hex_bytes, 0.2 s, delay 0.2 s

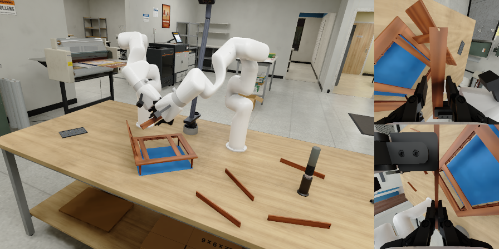R -111 389 1080, 64 71 -29, -64 71 30, 4. L -120 387 986, -64 71 29, -64 -71 29, 36. Camera 646, 2 38 92, 100 -5 0

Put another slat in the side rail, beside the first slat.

800800800800800800FFF8018047F4800800800988
